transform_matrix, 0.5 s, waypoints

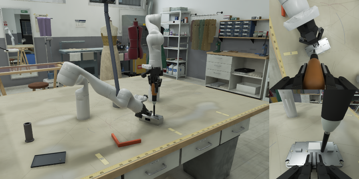R 399 -18 67, -25 79 -56, 95 31 0, 8. L 412 21 235, 1 1 -100, -99 14 0, 36. Camera 1424 -866 599, -78 56 -27, 58 81 0
right matrix: -0.174 0.951 -0.254 0.399 0.535 0.308 0.787 -0.018 0.827 0.001 -0.563 0.067; gripper: 0.008
left matrix: -0.138 -0.990 0.005 0.412 -0.990 0.138 0.011 0.021 -0.012 -0.004 -1.000 0.235; gripper: 0.036

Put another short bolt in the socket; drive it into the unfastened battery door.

right matrix: -0.173 0.952 -0.252 0.399 0.544 0.306 0.781 -0.018 0.821 -0.002 -0.571 0.059; gripper: 0.009
left matrix: -0.145 -0.989 0.005 0.411 -0.989 0.145 -0.004 0.021 0.004 -0.006 -1.000 0.229; gripper: 0.020
